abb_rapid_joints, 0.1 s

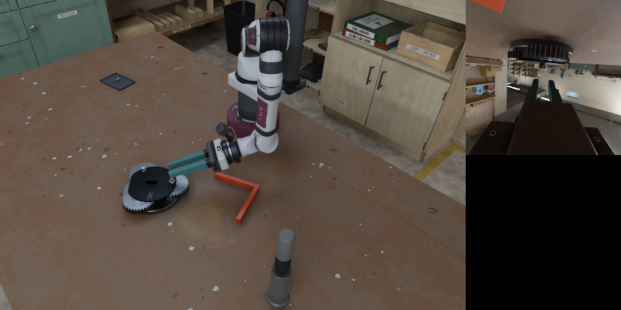R joints -52 58 129 -127 92 -19, 366 89 82, 84 -49 -24, 50 87 0, 20. Camera 737 746 758, -50 -57 -65, -75 66 0
MoveAbsJ [-52.0,58.4,129.5,-127.3,92.3,-19.4], vmax, fine, tool0;
g_MoveTo 20.0;

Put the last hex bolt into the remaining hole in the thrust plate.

MoveAbsJ [-51.5,58.4,129.0,-126.6,92.1,-19.7], vmax, fine, tool0;
g_MoveTo 23.0;
